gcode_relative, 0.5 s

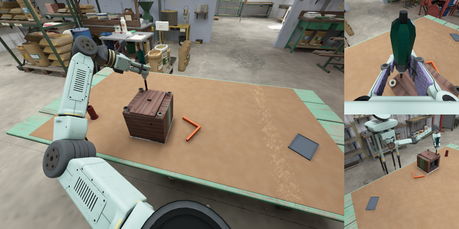R 801 300 326, 66 -56 -50, -64 -77 0, 29. Base. Head 14 43. Camera 236 20 595, 71 18 -68, 24 -97 0

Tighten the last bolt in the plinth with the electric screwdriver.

G91 G1 X-0.3 Y-0.1 Z1.6 A0.0 B0.0 C0.0 S0.0
